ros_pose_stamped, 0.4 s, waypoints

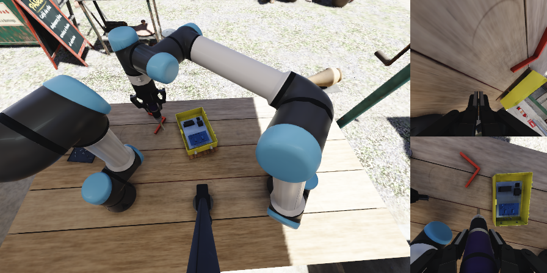R 354 187 340, 0 0 -100, 23 -97 0, 45. L 331 464 93, -2 -64 -77, 70 -56 44, 2. Camera -94 -4 847, 50 -3 -87, -6 -100 0
right_pose: {position: {x: 0.3539, y: 0.1873, z: 0.3401}, orientation: {x: 0.993, y: 0.115, z: 0.001, w: 0.001}}
right_gripper: {position: 0.0447}
left_pose: {position: {x: 0.3312, y: 0.4636, z: 0.0928}, orientation: {x: 0.871, y: 0.355, z: -0.139, w: 0.309}}
left_gripper: {position: 0.0017}

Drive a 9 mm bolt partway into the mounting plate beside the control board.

right_pose: {position: {x: 0.3538, y: 0.1873, z: 0.3351}, orientation: {x: 0.994, y: 0.108, z: -0.001, w: -0.002}}
right_gripper: {position: 0.0347}
left_pose: {position: {x: 0.3448, y: 0.3707, z: 0.1072}, orientation: {x: 0.801, y: 0.360, z: -0.262, w: 0.399}}
left_gripper: {position: 0.0000}
